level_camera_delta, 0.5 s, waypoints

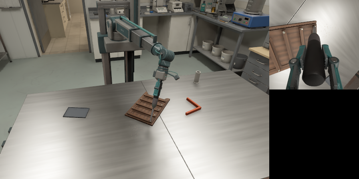R 136 596 873, -22 89 -40, -44 -46 -77, 31. Base. Camera 773, 0 55 84, 100 0 0

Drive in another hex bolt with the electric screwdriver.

R493468481520500489469
